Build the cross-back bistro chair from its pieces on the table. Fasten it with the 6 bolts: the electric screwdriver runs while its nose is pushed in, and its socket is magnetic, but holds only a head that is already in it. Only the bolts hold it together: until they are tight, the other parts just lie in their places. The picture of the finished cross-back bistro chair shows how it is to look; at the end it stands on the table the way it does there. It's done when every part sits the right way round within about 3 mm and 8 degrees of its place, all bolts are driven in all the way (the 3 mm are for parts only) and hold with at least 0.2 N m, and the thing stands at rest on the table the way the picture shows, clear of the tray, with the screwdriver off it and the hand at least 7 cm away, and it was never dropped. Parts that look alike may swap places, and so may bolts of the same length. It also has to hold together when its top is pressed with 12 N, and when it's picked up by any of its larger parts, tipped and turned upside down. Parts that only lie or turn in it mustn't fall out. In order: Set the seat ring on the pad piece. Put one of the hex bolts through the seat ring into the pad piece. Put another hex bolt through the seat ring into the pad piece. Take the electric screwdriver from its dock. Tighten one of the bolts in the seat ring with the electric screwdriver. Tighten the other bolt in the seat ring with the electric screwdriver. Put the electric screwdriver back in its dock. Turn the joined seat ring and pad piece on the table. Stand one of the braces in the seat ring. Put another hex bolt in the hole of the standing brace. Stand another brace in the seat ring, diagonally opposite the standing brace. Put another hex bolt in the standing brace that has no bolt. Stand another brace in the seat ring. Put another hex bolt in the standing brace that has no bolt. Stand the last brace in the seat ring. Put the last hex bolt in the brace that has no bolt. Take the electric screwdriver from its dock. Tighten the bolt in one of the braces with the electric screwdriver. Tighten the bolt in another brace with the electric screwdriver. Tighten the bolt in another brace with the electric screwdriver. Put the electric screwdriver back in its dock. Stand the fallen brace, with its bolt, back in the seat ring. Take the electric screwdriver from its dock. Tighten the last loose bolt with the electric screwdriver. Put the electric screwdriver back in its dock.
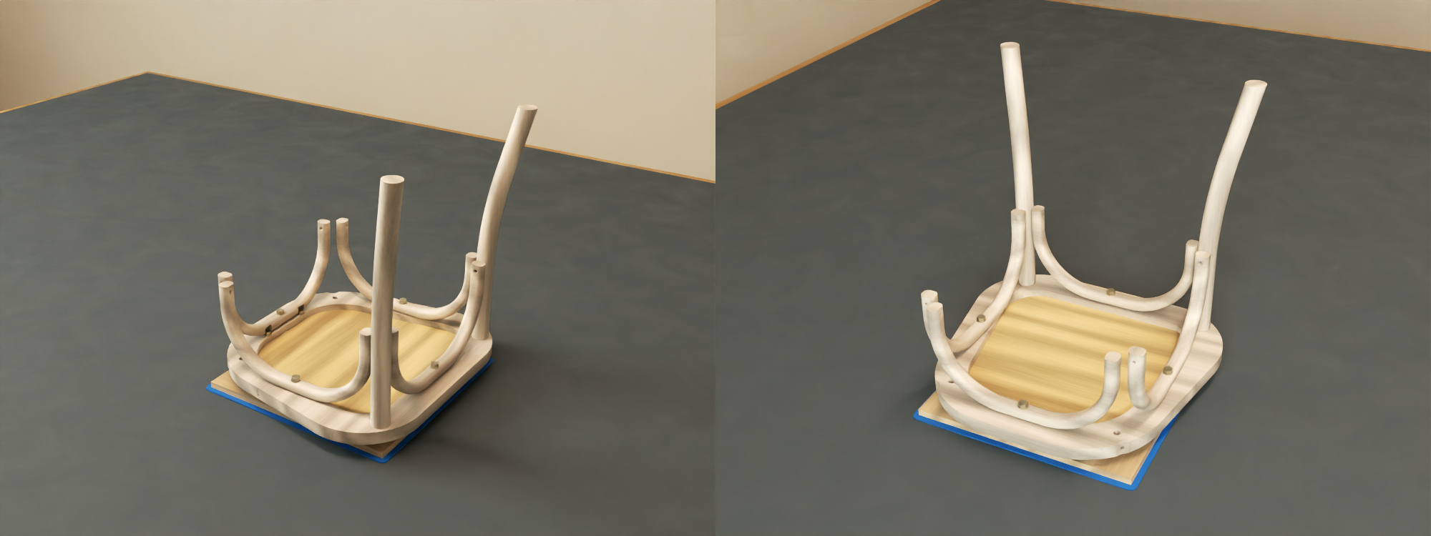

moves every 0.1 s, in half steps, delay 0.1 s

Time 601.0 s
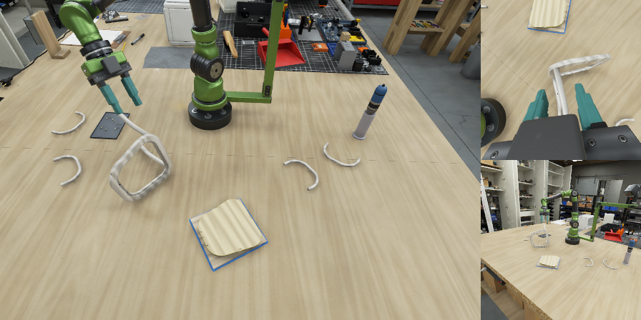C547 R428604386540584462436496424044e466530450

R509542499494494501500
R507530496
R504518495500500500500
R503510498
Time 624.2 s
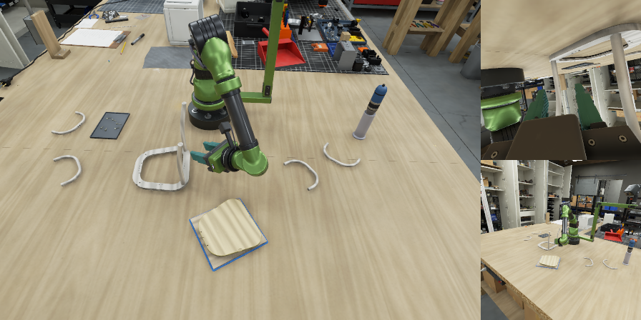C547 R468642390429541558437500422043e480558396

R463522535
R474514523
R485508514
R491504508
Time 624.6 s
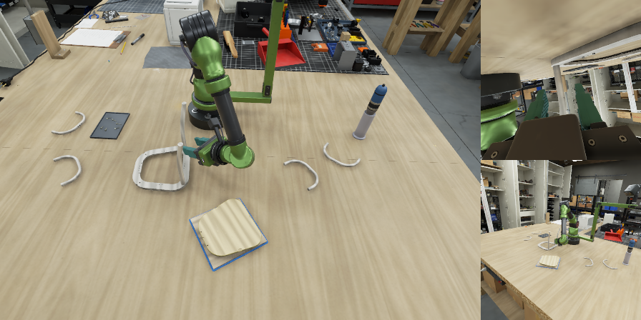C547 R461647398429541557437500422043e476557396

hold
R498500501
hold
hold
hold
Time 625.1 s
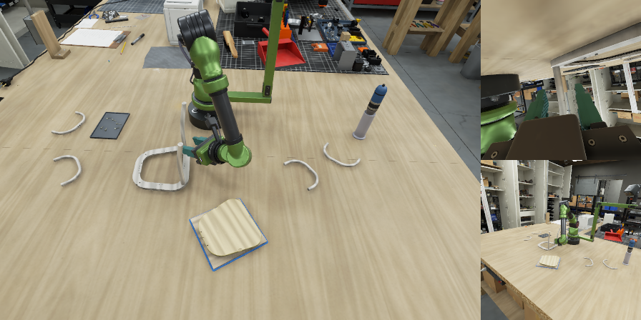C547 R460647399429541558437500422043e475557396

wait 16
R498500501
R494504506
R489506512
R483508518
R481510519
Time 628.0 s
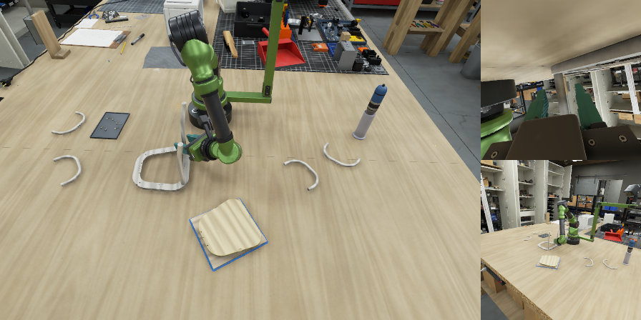C547 R453651406429541558437500422043e470557396

R500500500500500500460
R500500500500500500460
R500500500500500500460
hold
R500500500500500500463
hold
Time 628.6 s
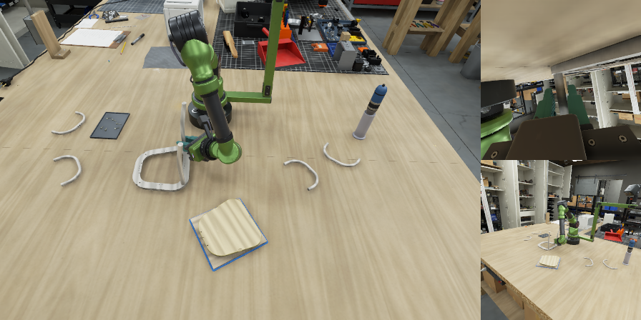C547 R453651406429541558437500422015e470557396

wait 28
R500498500
R500484500
R501468497
R510452489
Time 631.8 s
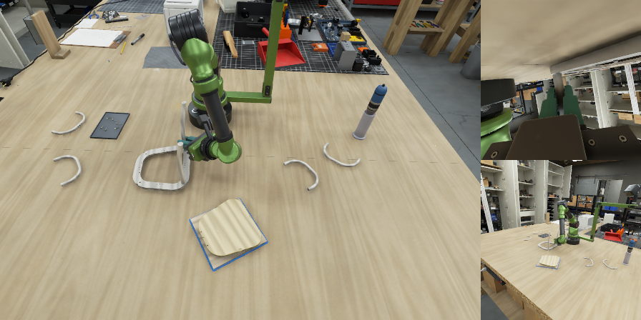C547 R453650406429541558437501422012e470556397

R521444480500496500500
R544460456500490500500
R566482431501484502500
R574492421501480502500
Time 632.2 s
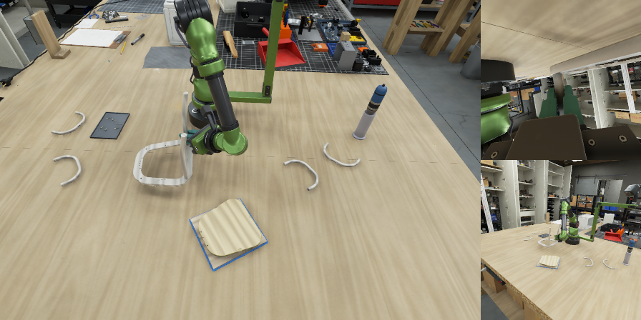C547 R458640401428542555440501420012e474551402

R571494421498480501500
R571494421498480501500
R573496420498480501500
R572496418500480500500
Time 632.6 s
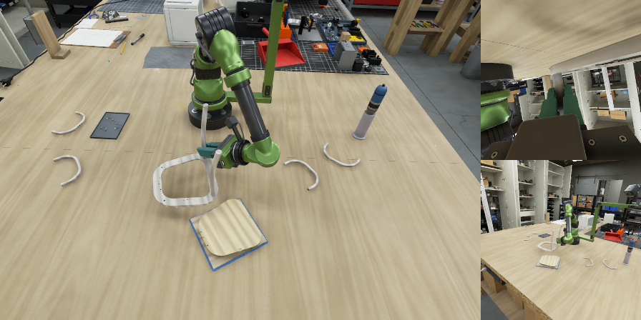C547 R474638383420541544452501412012e486557398

R570494416500480500500
R570494419498480501500
R567494423498480501500
R554508436498484501500
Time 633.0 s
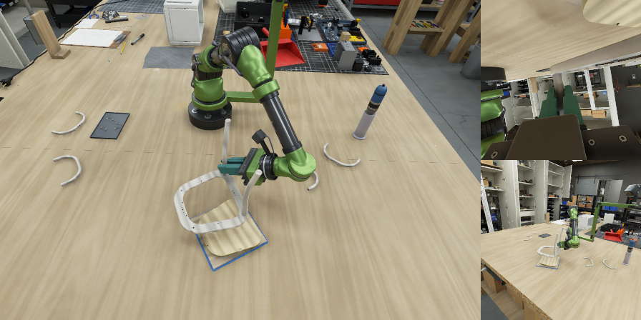C547 R490637366415541533465501406012e501566396

R537524453498490501500
R519530474
R504528491e499524487
R498520497
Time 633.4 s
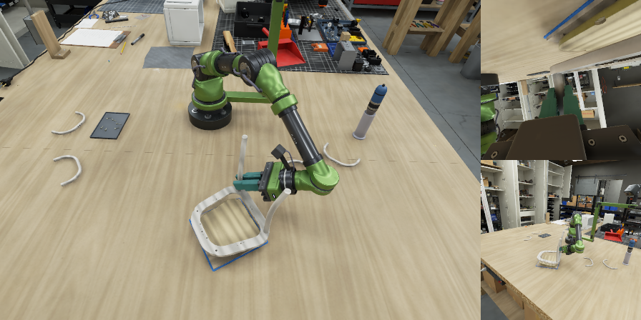C547 R499641356412541526472500404012e510577394

R497512499
hold
hold
hold
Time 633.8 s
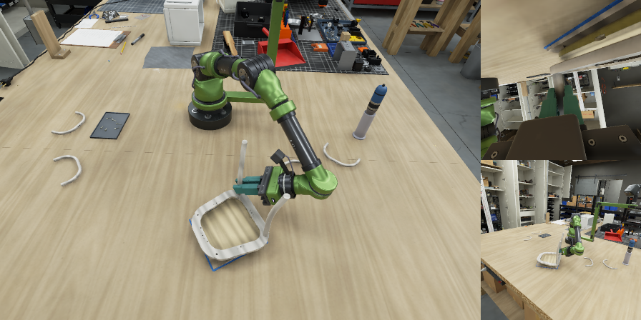C547 R499644356412541526472500404012e509579393

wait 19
R500500500
R499504503498498501500
R500508504496498500500
R500508504494500501500
R502508503494500501500
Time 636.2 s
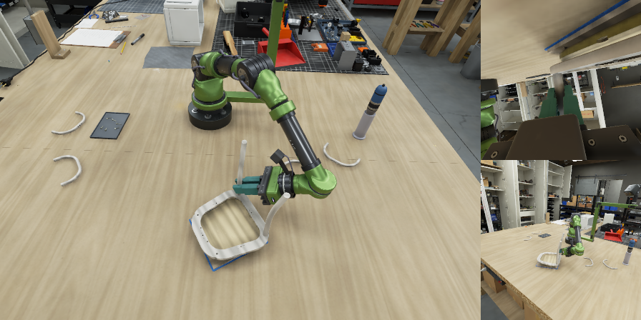C547 R498644356412541524473499404012e509578393

R500508504496500500500
R500506504496500500500
R501508502
R500508500
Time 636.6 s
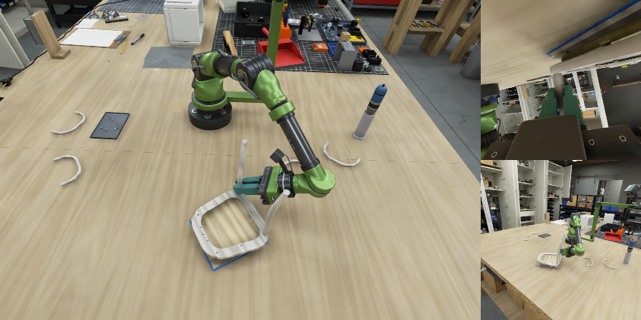C547 R499646357412541523473495404012e508578393

R500508500
R499506498
hold
R498500497
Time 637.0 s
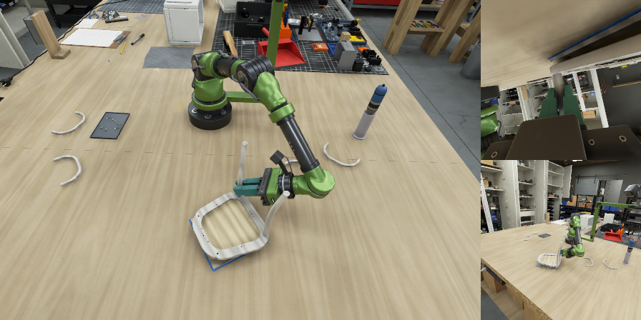C547 R499648357412541523473495404012e508579392

R499500494
R499500494501500502500
R501500497503500501500
R499500498503500498500
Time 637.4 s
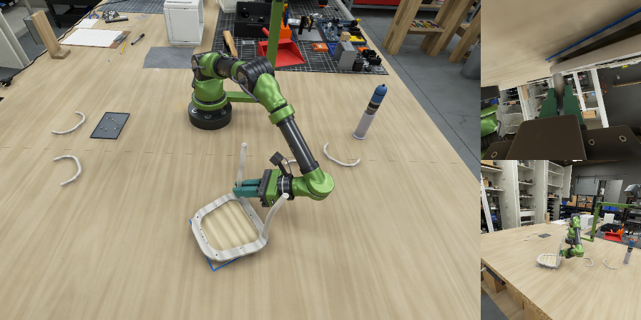C547 R498648356412541523472496404012e509580392

R498500497503500498500
R499500498503500498500
R499500498503500501500
hold
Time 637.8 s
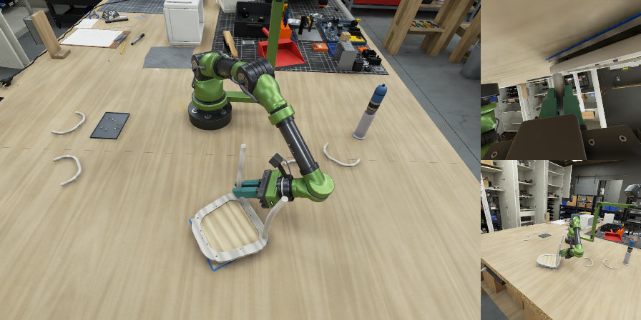C547 R498648356412541525472499404012e509580392

R500502500500500500500
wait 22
R501502502502498499521
hold
hold
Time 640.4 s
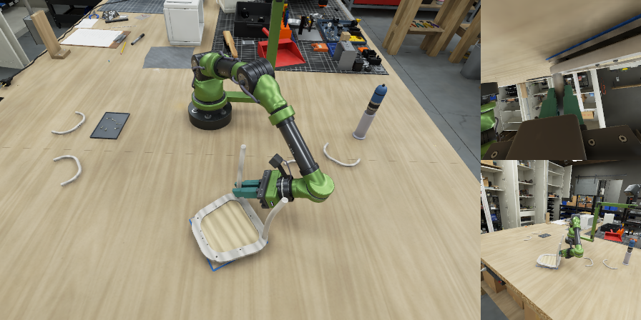C547 R498648356412541525473500404012e509581392

hold
hold
hold
hold
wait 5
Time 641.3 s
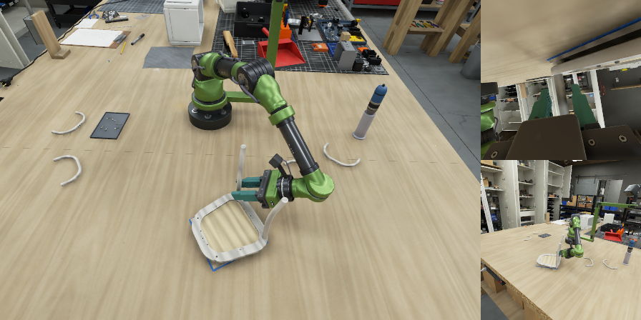C547 R498648356412541525473501404033e509581392

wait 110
R505498497
R520490495
R534476491
R544450487
R540426489500502500492
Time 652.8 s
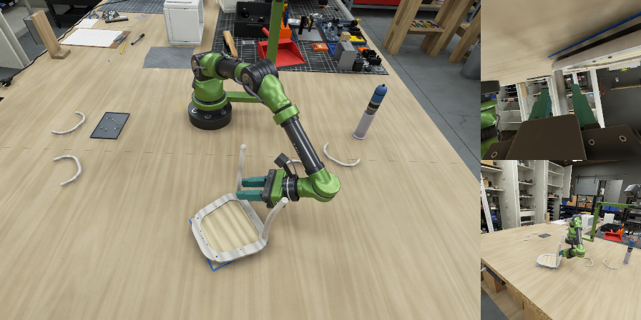C547 R502646355412541525473501404033e512582393

R523408495e536476539
R506400499e533464545
R499394503e531466547
R490396506
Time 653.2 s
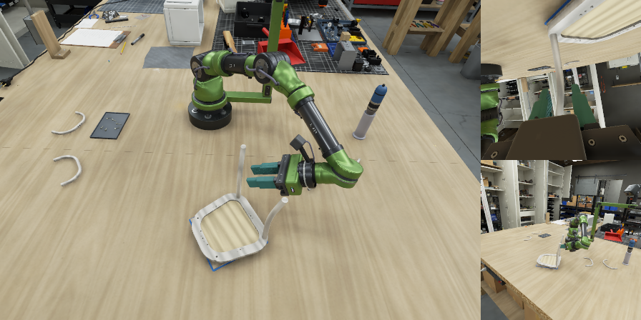C547 R508627353413541526472501404027e520578402

R471402513500506500500
R450412522500510500500
R435422528501514497500
R427436534501516497500e469438529
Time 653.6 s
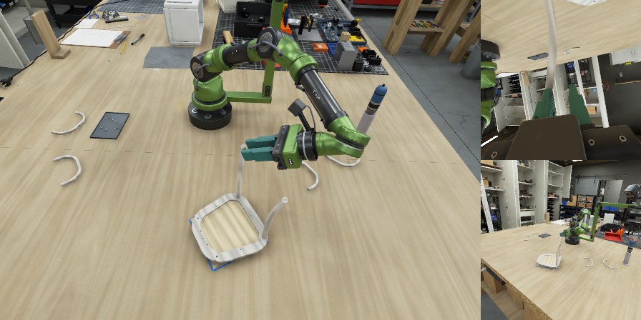C547 R502606356414542528469501405025e520567409

R416450536498518497500e466444528
R407466536498520497500
R401480538500522496500
R399492539500522496500
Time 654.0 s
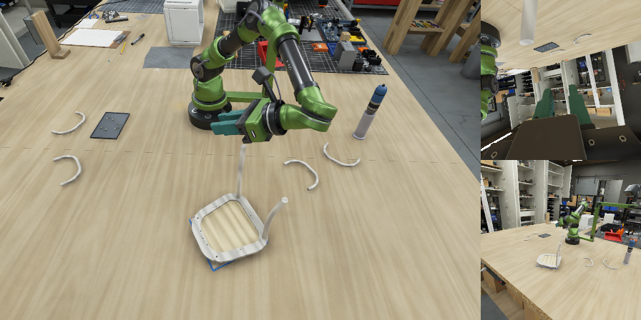C547 R484594364420545539456501410025e511553415

R401498538498522497500
R403502537498522497500
R404504536497522495500
R406504537497524495500
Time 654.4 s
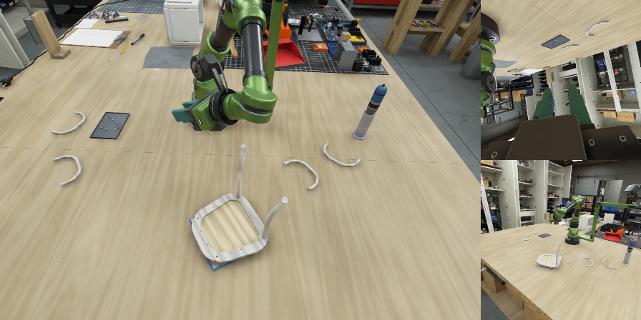C547 R462593372429548552442502418025e499545417

R404502538495524496500
R403500541495526496500
R405498545495526496500
R406498546496526498500
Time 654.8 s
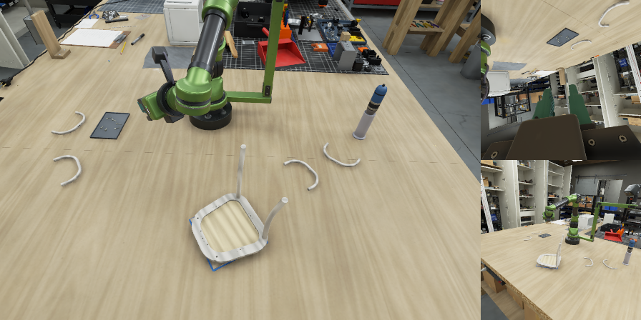C547 R441594381441552562428502431025e488541418

R407496551496526498500
R409498554495526496500
R411498558494526499500
R414502558494524499500
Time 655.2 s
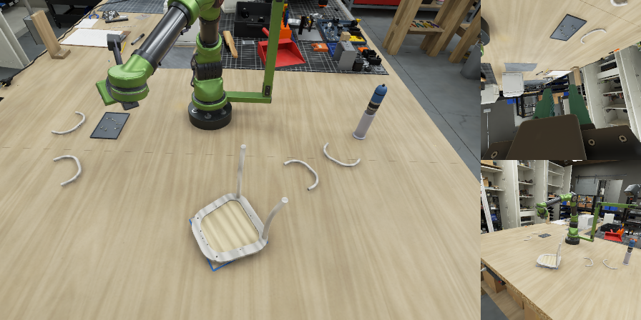C547 R420593392457555571416502447025e479540418

R415514560494524499500
R418530558496522500500
R427552553496520500500
R438572543496516500500
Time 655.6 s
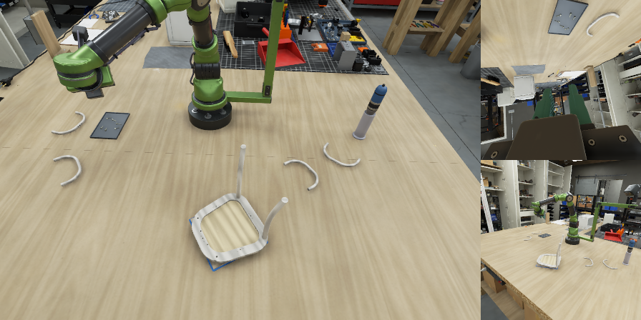C547 R402597405471558576407501463025e470541415

R448586534497512499500
R456594525497510499500
R464600518498508501500
R469602515498506501500
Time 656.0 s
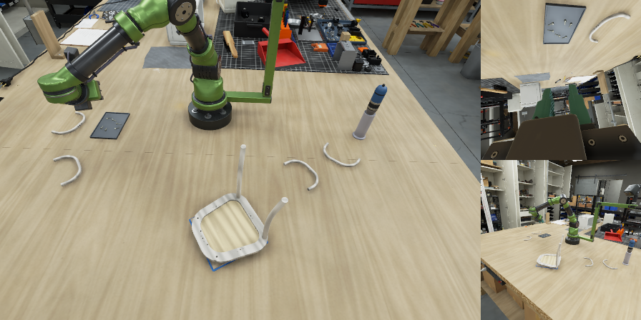C547 R390614413480560577404501474025e460547408

R471602518498504501500
R471598525497504499500
R473594533497504499500
R475584539
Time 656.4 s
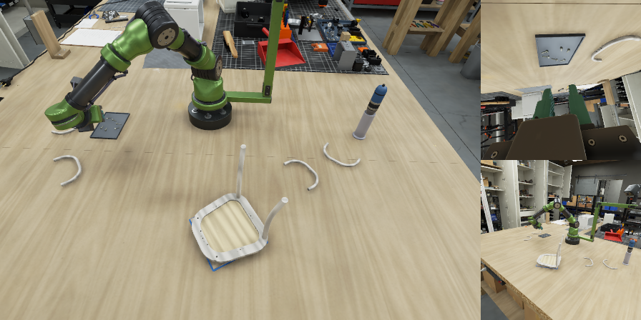C547 R383636417483561578402501478025e451557400

R481566545498502501500
R487546543
R491530534
R495518522
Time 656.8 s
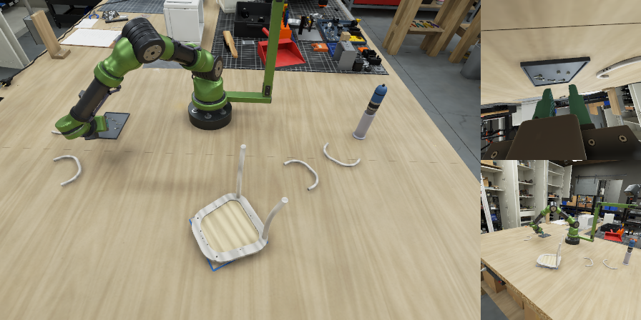C547 R379651427485561578402500480025e443564397

R498508513
R499504506
hold
hold
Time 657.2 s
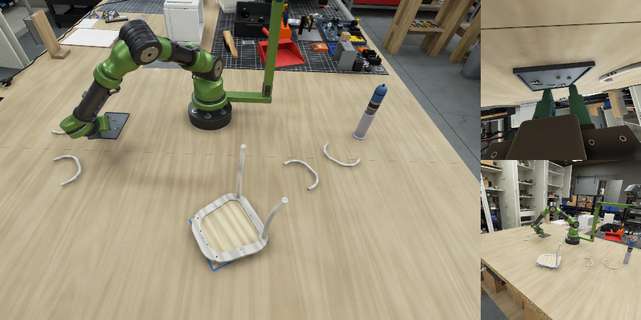C547 R378654430485561577402500480025e442565398

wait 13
R501502502500500500489
R501510502500502500500
R501516502500504500500
R501516502500504500500
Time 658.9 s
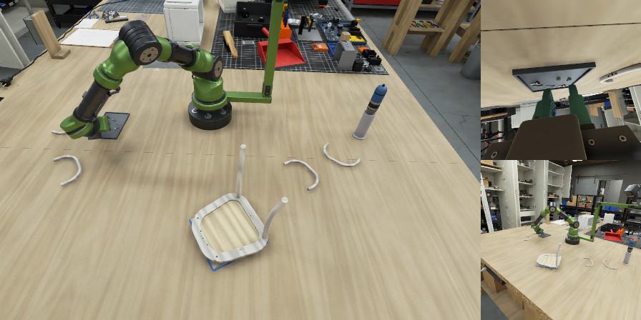C547 R378655430485561578402500481025e441565397

R501514502
R500510500
hold
hold
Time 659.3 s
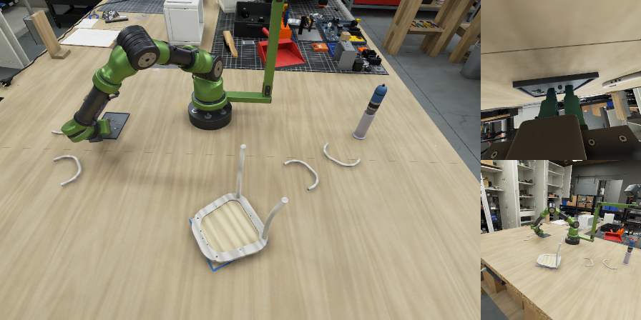C547 R378658430486561578402500482014e440567397

R500500500500500500485
hold
hold
hold
hold
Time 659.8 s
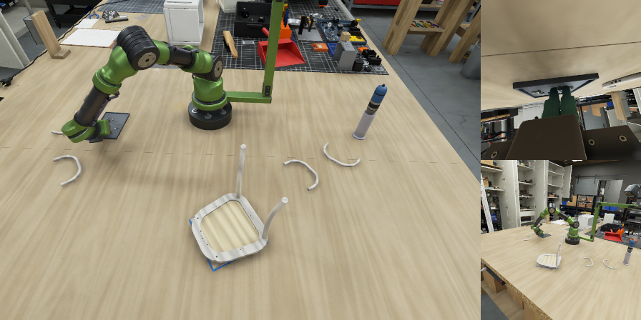C547 R378658430486561578402500482006e440568397

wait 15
R498486501
R499468498
R504452483498500504500
R509446466495500510500
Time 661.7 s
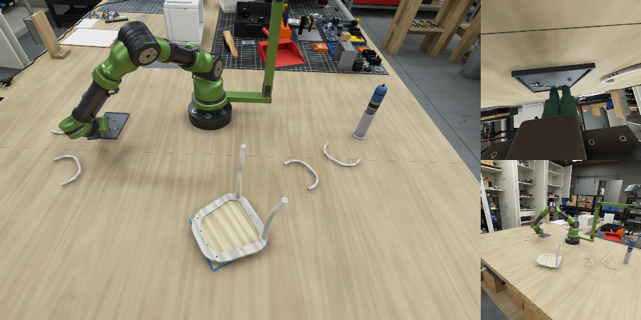C547 R378653430486562578402500482006e441565398

R514460442489500521500
R516482424485500528500
R519496417482500532500
R523500420480500532500
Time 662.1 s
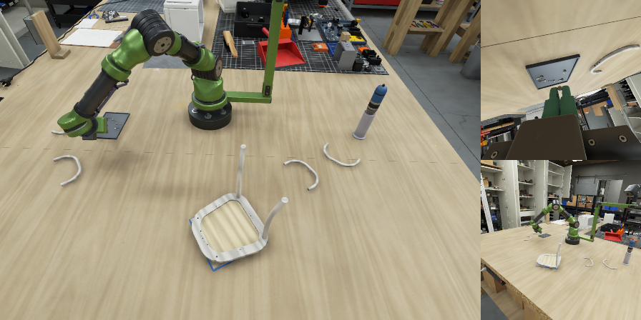C547 R381646416475565572403482483006e450559398

R527502422476500529500e553494491
R528502424475500527500
R529504425474502526500
R534504425473502524500
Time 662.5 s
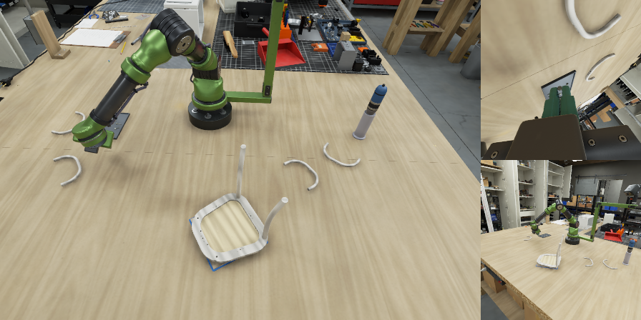C547 R387647399460570560410458489006e461558396

R538502425469502522500
R543502422468502520500
R547500419468504517500
R549500420467504516500
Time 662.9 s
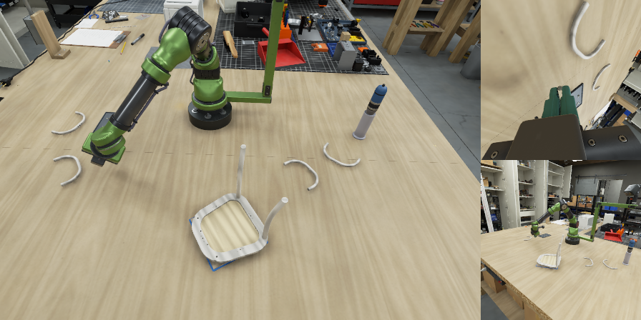C547 R396647382449574544418443502006e471557396

R552500421465504512500
R555500419464504510500
R562498417463506509500
R568498420464506506500
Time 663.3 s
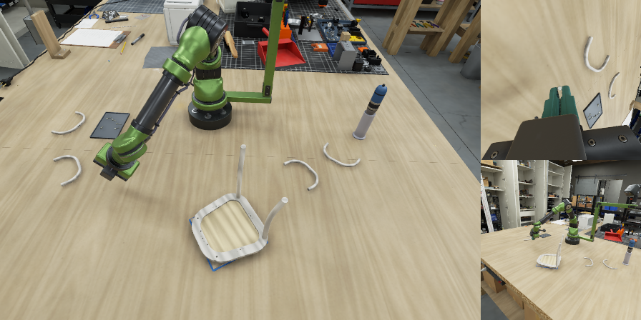C547 R408647365443578526424438521006e480556397

R573496424464506503500
R574496426463506502500
R578498428463508497500
R583500432464508494500
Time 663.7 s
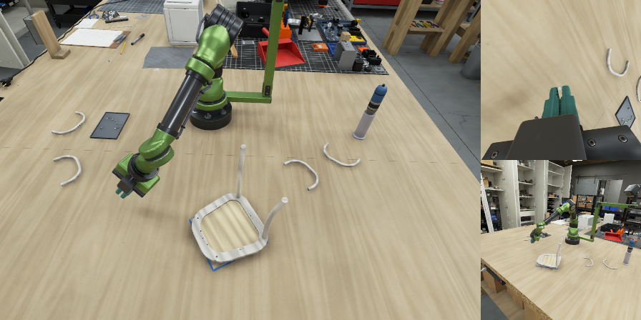C547 R424646348442581506427445541006e489556400

R586500437464508492500
R588502441465508489500
R595502444467508488500
R598500446470508486500
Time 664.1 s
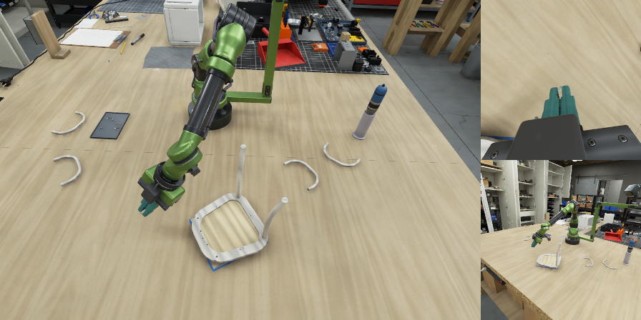C547 R443647335448584488428463558006e496556402

R600500449471508483500
R600500457472508482500
R603500465476506480500
R600502471478506480500
